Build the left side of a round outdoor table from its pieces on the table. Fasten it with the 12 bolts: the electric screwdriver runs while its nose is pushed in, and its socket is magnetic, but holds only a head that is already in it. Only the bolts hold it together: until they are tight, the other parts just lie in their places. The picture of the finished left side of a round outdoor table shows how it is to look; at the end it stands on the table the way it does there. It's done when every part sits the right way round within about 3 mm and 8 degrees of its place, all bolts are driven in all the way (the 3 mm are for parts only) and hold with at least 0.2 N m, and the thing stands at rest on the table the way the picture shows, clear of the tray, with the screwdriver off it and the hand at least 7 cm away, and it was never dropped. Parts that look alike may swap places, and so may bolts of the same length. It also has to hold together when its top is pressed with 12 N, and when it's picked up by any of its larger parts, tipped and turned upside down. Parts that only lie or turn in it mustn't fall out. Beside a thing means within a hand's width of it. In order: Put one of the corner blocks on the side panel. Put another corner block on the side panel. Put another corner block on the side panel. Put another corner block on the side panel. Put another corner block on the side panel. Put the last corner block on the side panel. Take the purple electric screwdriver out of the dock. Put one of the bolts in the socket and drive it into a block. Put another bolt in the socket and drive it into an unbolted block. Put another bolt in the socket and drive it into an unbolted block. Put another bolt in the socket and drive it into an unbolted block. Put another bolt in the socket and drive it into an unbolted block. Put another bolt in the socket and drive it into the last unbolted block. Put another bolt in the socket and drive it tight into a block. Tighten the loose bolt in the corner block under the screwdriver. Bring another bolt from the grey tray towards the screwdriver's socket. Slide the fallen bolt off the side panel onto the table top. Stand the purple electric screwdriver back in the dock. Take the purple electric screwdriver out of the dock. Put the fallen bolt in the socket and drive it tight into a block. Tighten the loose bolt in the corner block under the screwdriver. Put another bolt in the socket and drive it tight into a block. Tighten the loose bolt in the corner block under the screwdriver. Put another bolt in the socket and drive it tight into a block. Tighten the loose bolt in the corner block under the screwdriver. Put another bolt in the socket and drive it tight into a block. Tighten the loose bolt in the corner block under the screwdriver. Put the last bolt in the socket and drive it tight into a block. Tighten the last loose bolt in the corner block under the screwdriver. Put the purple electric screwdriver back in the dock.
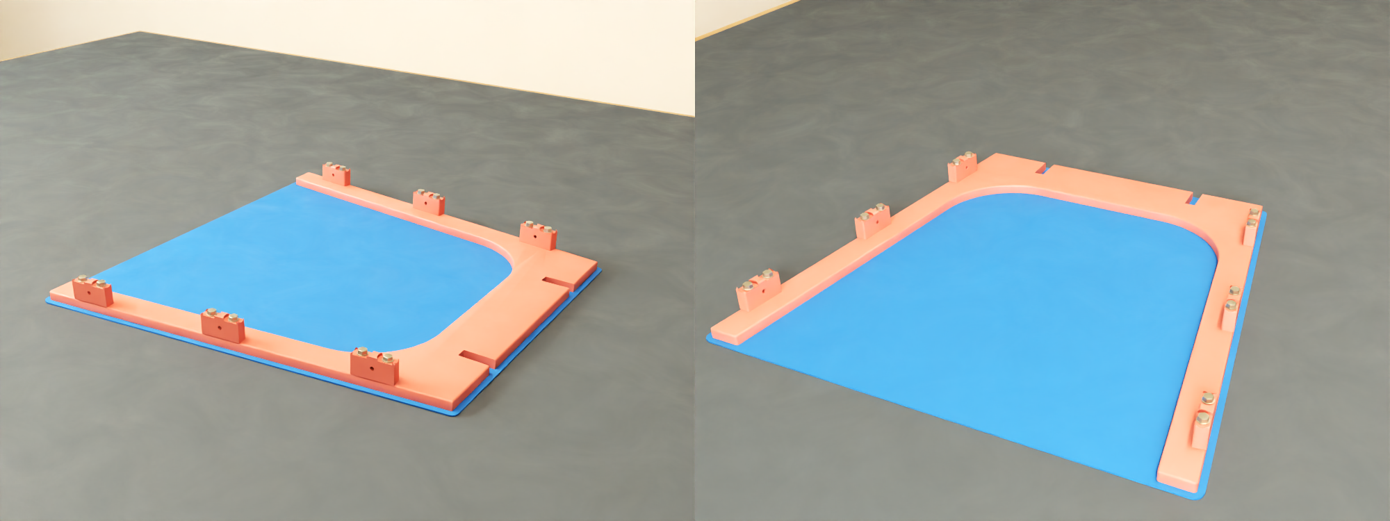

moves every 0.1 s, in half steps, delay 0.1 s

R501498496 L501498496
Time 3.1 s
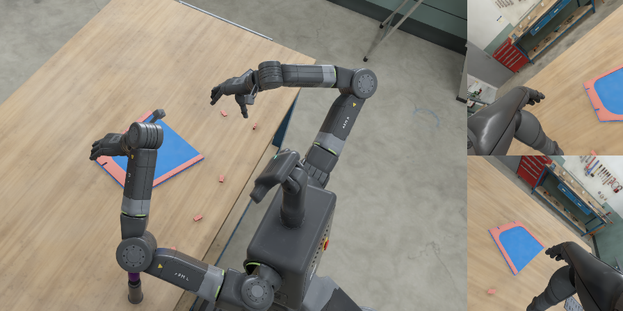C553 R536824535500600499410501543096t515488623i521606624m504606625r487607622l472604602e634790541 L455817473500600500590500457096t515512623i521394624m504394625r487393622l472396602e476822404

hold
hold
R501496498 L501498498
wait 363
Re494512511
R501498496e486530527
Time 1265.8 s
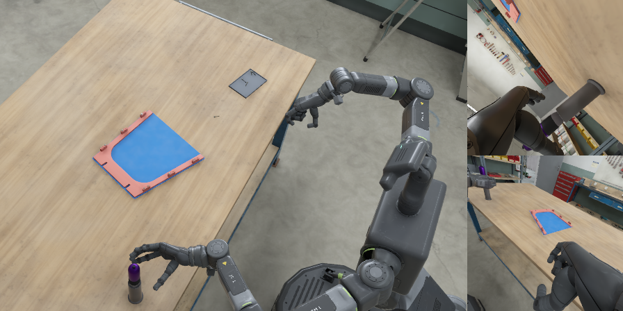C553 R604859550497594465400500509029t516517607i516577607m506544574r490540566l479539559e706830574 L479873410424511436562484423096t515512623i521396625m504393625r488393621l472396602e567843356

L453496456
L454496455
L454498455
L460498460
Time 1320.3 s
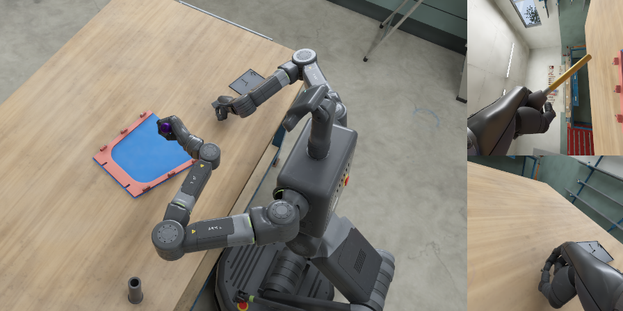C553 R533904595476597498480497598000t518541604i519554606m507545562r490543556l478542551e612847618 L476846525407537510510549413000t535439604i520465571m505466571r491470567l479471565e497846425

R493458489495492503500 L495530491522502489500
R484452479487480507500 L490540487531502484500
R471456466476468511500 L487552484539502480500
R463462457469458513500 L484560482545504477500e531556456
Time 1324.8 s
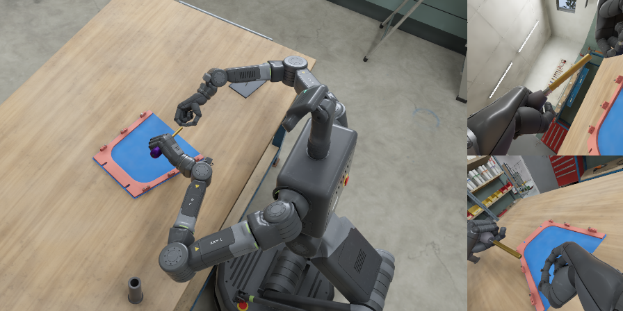C553 R503881557504549413403523508000t518541604i520554606m507545562r490543556l478542551e603853614 L473864523417551524525572436000t535438604i519465571m505466571r491470567l479471565e504864416

L528452526448488507500
L527460527451490506500
L527472527459490506500
L525488526472494503500
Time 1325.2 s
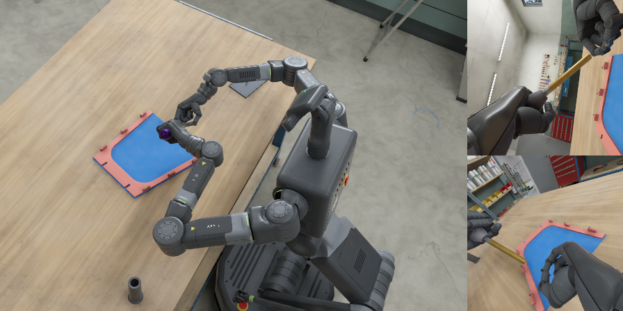C553 R503881557504549413403523508000t518541604i520554606m507545562r490543556l478542551e603853614 L478856528413550501528549417000t535438604i519465571m505466571r491470567l479471565e498854432

L519506524486496501500e499490546
L510514516
L505512509
L503508505
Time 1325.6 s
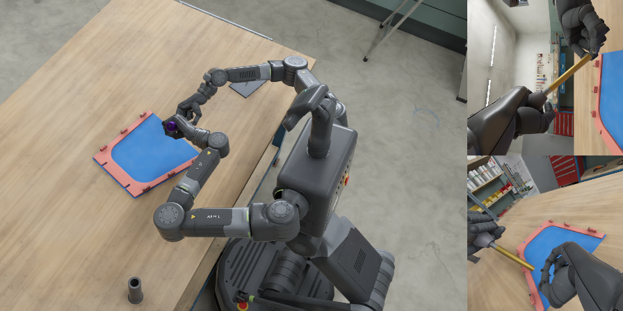C553 R503881557504549413403523508000t518541604i520554606m507545562r490543556l478542551e603853614 L481857532413548493529541414000t535438604i519465571m505466571r491470567l479471565e497851442

hold
L500498500
L501498498
hold
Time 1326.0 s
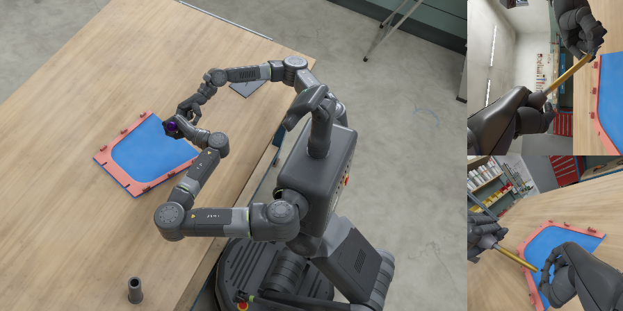C553 R503881557504549413403523508000t518541604i520554606m507545562r490543556l478542551e603853614 L481859533413548494529541414000t535438604i519465571m505466571r491470567l479471565e497852443

hold
Lr498490482
Li502491486
hold
Lr499490482
hold
Li501491486
hold
Lm500492485
Rt502513490
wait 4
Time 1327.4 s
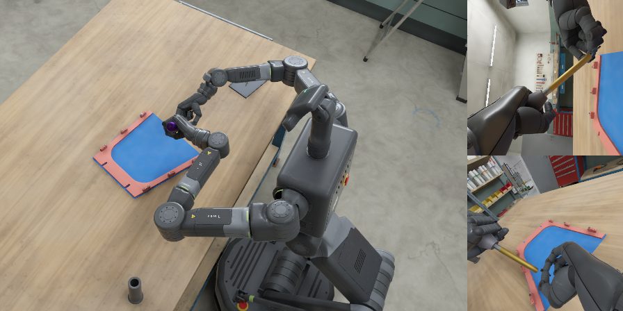C553 R503881557504549413403523508000t519541604i520554606m507545562r490543556l478542551e603853614 L481859533413548494529541414000t535439604i520465571m506466571r491470567l479471565e497853443

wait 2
L498496499500498497500
L496496502498496496500
L497496503498496496500
L500498503
R501496498 L503500503
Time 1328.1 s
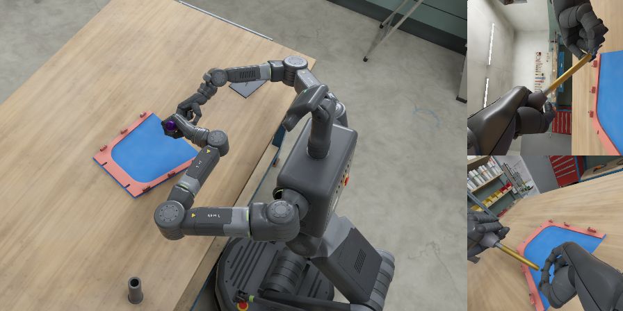C553 R503881557504549413403523508000t519541604i520554606m507545562r490543556l478542551e603853614 L480859533414550491532540414000t535439604i520465571m506466571r491470567l479471565e497852445

L503502503
L504502501
L504500501m499492485
L503498500
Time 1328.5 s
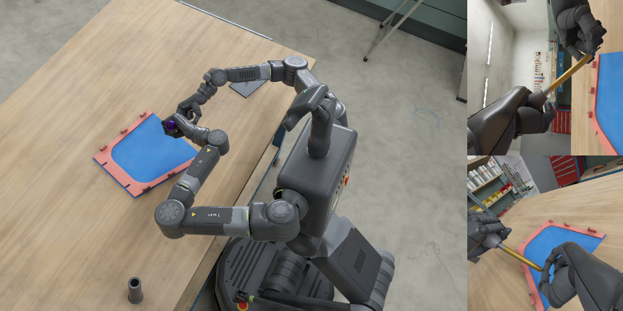C553 R503881557504549413403523508000t519541604i520554606m507545562r490543556l478542551e603853614 L481860534414550491532540414000t535439604i520465571m506466571r491470567l479471565e498853446

L500498500r500490483
hold
hold
L501498496m500492485
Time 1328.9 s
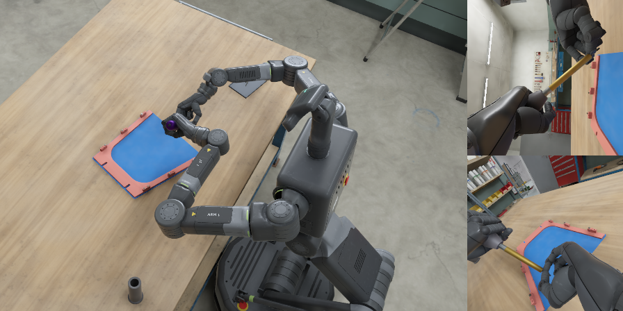C553 R503881557504549413403523508000t519541604i520554606m507545562r490543556l478542551e603853614 L481860535414550491532540414000t535439604i520465571m505466571r491470567l479471565e498853446

L502498494
L504498495r499490483
Li500491486
L504496498
hold
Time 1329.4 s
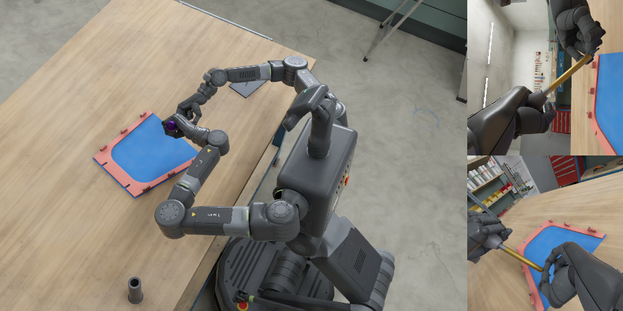C553 R503881557504549413403523508000t519541604i520554606m507545562r490543556l478542551e603853614 L481860534414550491532540414000t535438604i519465571m505466571r491470567l479471565e498853446

L504496498498500499500
Li501491486
L501494498
L500494500
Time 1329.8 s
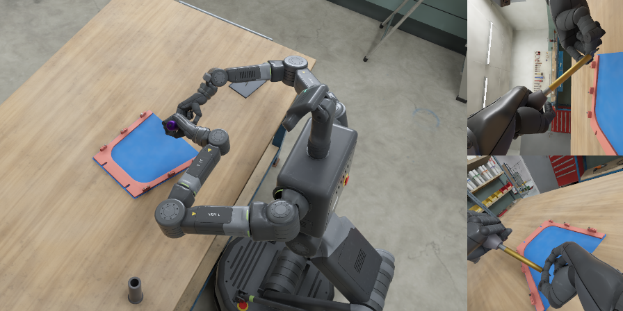C553 R503881557504549413403523508000t519541604i520554606m507545562r490543556l478542551e603853614 L481860534414550491532539414000t535438604i519465571m505466571r491470567l479471565e498853446

L498496499
hold
L500498497500500500500
L501498496
Lr498490483
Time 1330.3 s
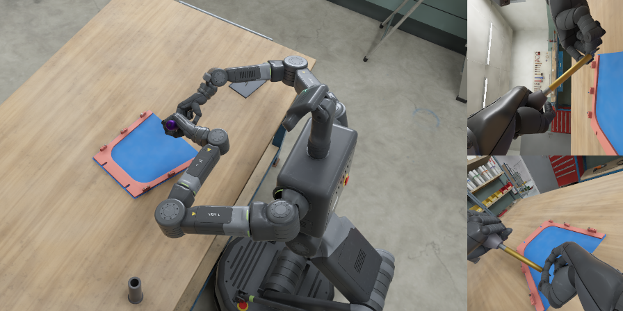C553 R503881557504549413403523508000t519541604i520554606m507545562r490543556l478542551e603853614 L481860535414550491532539414000t535438604i519465571m505466571r491470567l479471565e498853446

hold
hold
L501498498r499490483
Li502491486
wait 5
Ri501489494
R500498497t501508494i501493496 Li501491486
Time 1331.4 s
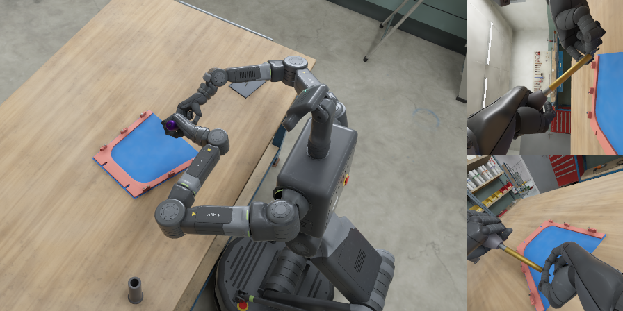C553 R503881557504549413403523508000t519541604i520554606m507545562r490543556l478542551e603853614 L481860534414550491532539414000t535438604i520465571m505466571r491470567l479471565e498853446

Rt500502499i500499499
Rt500499500i499501500
Rt500498500i499502500
Rt500497500i499503500
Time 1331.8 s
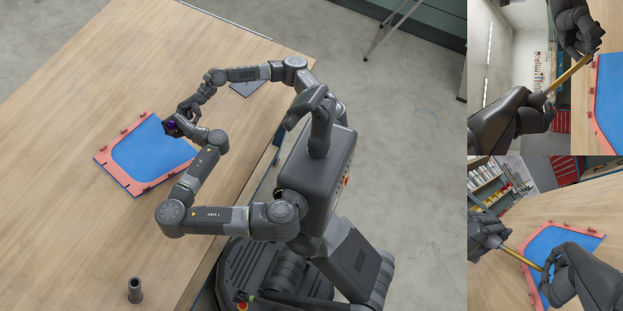C553 R503881557504549413403523508000t518541604i520554606m507545562r490543556l478542551e603853614 L481860534414550491532539414000t535438604i520465571m505466571r491470567l479471565e498853446

Rt500497500i500503500
Rt500496500i500503500
Rt500496501i500503501m500499505r500499502l500499501
Ri499503501m500499506r500498506l501498505
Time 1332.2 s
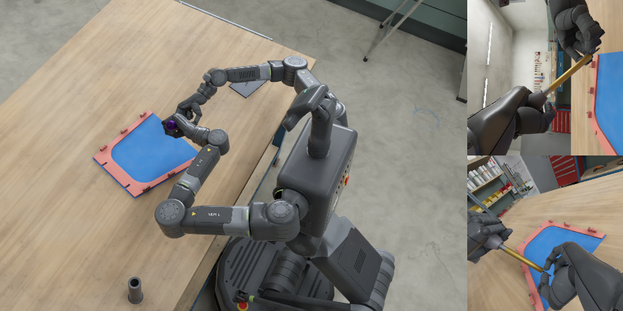C553 R503881557504549413403523508000t518537604i520558606m507545563r490543556l478542551e603853614 L481860534414550491532539414000t535438604i520465571m505466571r491470567l479471565e498853446

Ri499502502m500500506r500498505l500498504
Rt499498501m500500506r500499507
Rm500500505r500499505l501498503
Rm500499505
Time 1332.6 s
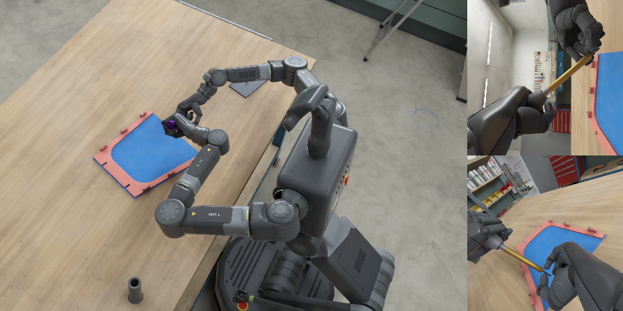C553 R503881557504549413403523508003t518534606i519560608m507544571r490541563l478540555e603853614 L481860534414549490532539414000t535438604i520465571m505466571r491470567l479471565e498853446

Rr500500502l501499503
hold
Rr500500501 Lr500490483
Rl500501501
hold
Lr499490483
Rl500500501 Lm500492485
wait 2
Ll500489482
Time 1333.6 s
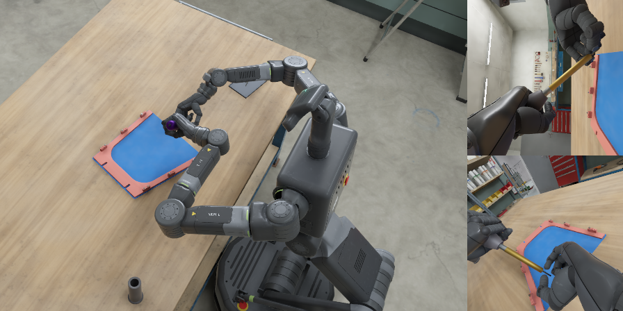C553 R503881557504549413403523508004t517533606i518560608m507543574r490540566l479539560e603853614 L481860534414550491532539414000t535438604i520465571m506466571r491470567l479471565e498853446

hold
hold
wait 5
Ll499490482
Li500491486
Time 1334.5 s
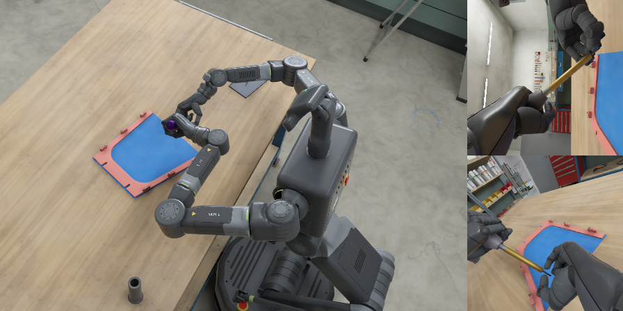C553 R503881557504549413403523508004t517533606i518560608m507543574r490540566l479539560e603853614 L481860534414550490532539414000t535438604i519465571m506466571r491470567l479471565e498853446

hold
hold
Lr498490483
Li501491486
hold
Lr499490483
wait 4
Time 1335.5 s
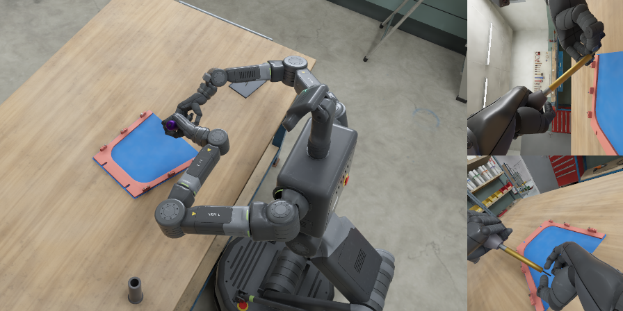C553 R503881557504549413403523508004t517533606i518560608m507543574r490540566l479539560e603853614 L481860534414550490532539414000t535438604i519465571m505466571r491470567l479471565e498853446

hold
hold
hold
Li502491486
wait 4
R503498503 L501492493
R506500515500502500500 L497482485
R513502531503508497500 L486474479500500500500
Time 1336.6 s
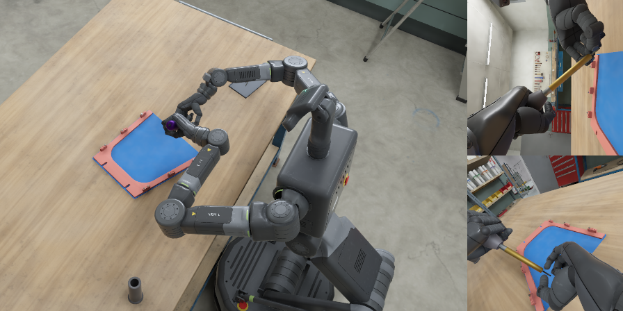C553 R503881557504549413403523508004t517533606i518560608m507543574r490540566l479539560e603853614 L481860534414550491532539414000t535438604i520465571m506466571r491470567l479471565e498853446

R528502548508518494500t500503499i500496498m500500499r500500499l500500499 L470470480495502503500
R543500564513532487500t501508497i501492496m500500497r500500497l500500498 L446472487488504506500e491466470
R558498581518544484500t501512494i502489494l501500497 L418480500478506511500i501491486r500490483
R566498590521552481500t501511495i502491495m500500497r500500497 L399490510473508511500
